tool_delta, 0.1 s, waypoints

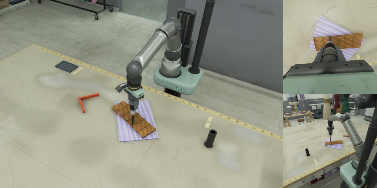R 1 853 920, 1 100 0, -64 1 77, 36. Base. Camera 1030, 3 65 76, 100 -5 0

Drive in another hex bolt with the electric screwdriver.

R500500502500500500464 B500500500
